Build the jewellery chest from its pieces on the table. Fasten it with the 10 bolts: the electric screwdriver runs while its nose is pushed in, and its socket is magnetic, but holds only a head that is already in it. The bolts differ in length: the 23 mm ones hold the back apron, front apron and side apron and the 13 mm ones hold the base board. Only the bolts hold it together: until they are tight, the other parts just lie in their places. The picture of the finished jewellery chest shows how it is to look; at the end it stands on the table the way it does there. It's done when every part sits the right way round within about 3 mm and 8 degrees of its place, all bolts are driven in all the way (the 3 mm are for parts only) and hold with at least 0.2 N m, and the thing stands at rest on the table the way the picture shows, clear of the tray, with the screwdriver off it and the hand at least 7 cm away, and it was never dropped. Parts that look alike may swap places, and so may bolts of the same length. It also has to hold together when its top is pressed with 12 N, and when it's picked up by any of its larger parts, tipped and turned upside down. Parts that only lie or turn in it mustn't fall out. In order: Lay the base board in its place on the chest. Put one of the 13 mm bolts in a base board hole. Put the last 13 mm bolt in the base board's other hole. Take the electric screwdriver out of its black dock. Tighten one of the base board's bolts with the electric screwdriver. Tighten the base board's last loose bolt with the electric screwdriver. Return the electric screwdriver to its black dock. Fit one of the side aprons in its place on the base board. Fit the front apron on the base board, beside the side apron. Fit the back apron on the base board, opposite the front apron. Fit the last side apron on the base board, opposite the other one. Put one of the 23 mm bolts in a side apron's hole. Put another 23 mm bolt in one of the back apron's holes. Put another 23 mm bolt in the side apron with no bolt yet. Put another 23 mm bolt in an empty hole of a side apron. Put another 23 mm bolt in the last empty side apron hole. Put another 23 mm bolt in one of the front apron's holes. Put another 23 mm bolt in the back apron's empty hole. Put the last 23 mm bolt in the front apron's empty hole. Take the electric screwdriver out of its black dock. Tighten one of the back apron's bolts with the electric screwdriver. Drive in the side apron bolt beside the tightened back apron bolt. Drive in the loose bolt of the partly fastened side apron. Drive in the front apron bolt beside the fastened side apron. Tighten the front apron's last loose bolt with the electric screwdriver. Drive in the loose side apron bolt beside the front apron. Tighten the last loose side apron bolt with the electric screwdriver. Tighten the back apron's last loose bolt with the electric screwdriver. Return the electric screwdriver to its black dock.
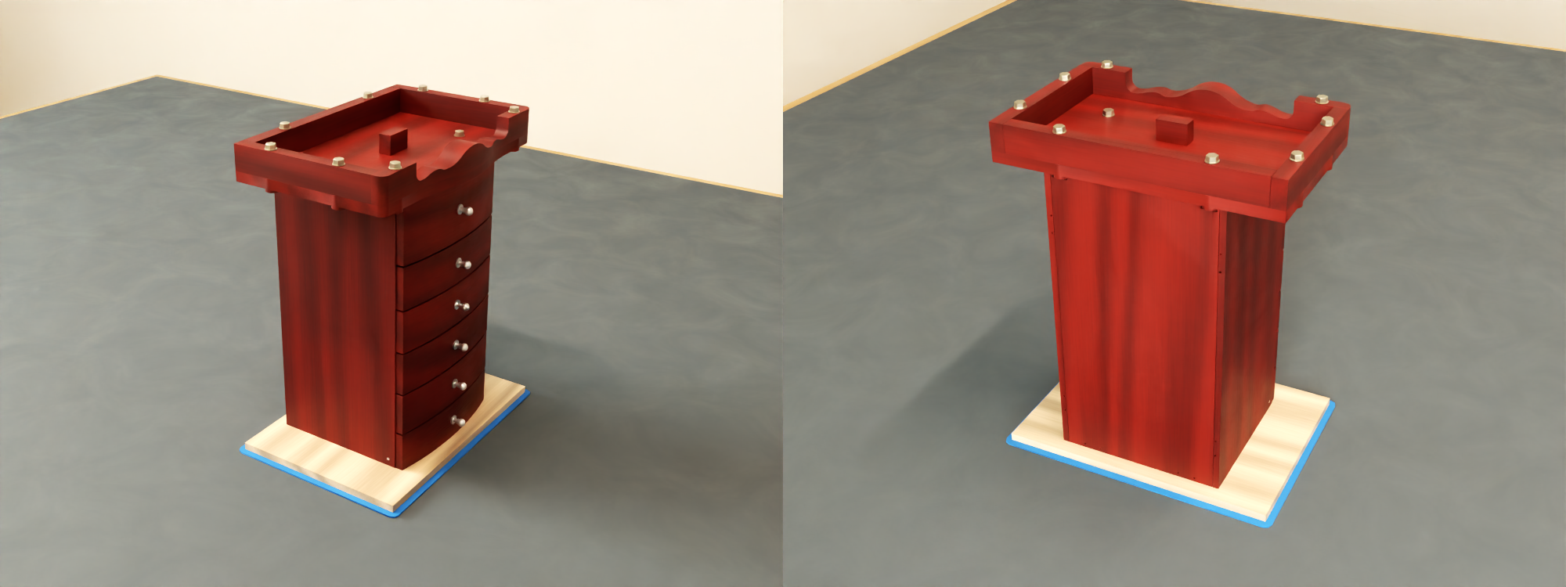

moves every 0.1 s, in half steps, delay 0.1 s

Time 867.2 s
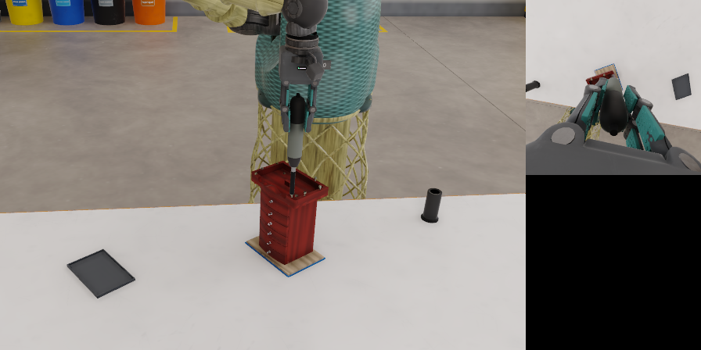C529 R521616518500600499400500495030e425550590

hold
hold
hold
hold
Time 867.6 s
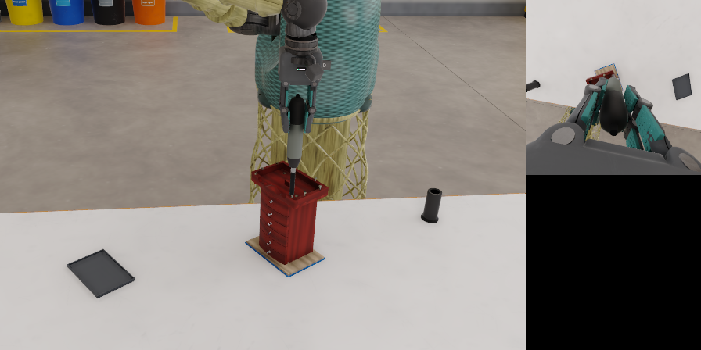C529 R521617518500600500400500495030e425550590

hold
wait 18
R502498502
hold
R500500502
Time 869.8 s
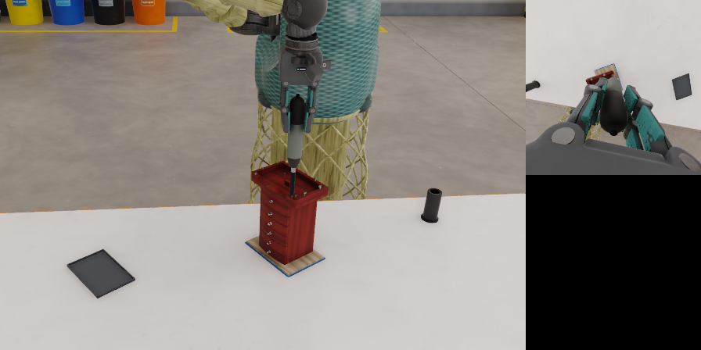C529 R521617518500600500400500495030e425550590

R500500500
hold
hold
hold
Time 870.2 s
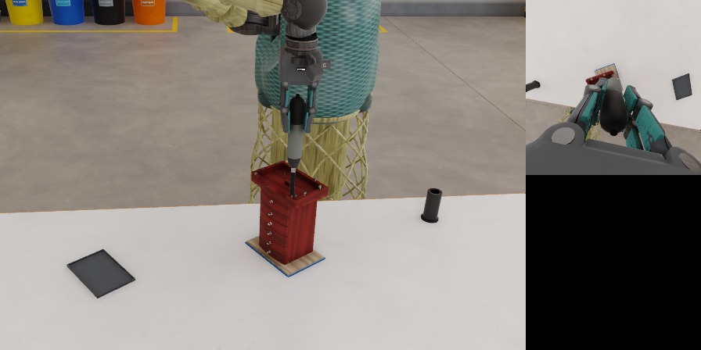C529 R521617518500600500400500495030e425550590

hold
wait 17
R500496500
R500494500
hold
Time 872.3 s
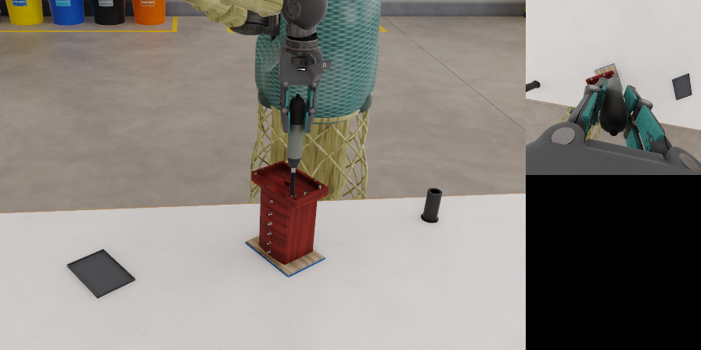C529 R521617518500600500400500495030e425550590

R502494500
R502496500
hold
R500500502
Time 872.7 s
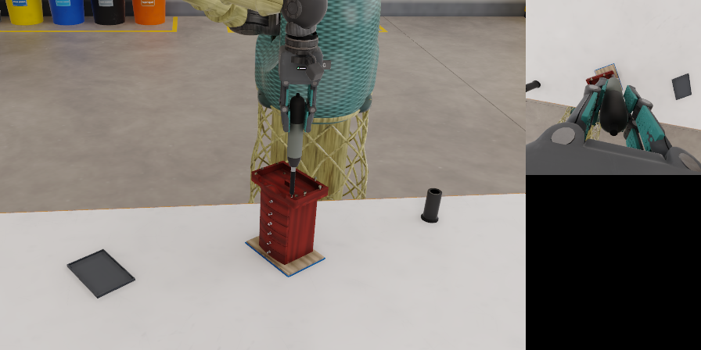C529 R521616518500600500400500495030e425550590

R500500502
hold
R502500500
hold
